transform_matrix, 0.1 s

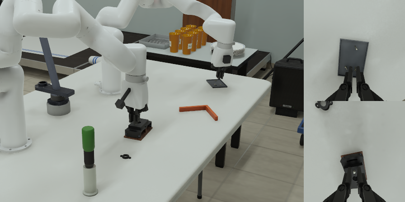R 406 -45 86, -3 1 -100, -100 9 3, 13. L 485 686 62, -10 9 -99, 69 72 -1, 8. Camera 1199 -1410 786, -43 82 -37, 88 47 2
right matrix: -0.090 -0.996 -0.028 0.406 -0.996 0.090 0.005 -0.045 -0.003 0.029 -1.000 0.086; gripper: 0.013
left matrix: -0.714 0.692 -0.102 0.485 0.687 0.721 0.089 0.686 0.136 -0.007 -0.991 0.062; gripper: 0.008

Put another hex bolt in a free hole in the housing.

right matrix: -0.089 -0.996 -0.031 0.407 -0.996 0.089 0.005 -0.046 -0.002 0.031 -1.000 0.108
left matrix: -0.729 0.677 -0.101 0.483 0.671 0.736 0.095 0.688 0.139 0.002 -0.990 0.042; gripper: 0.009
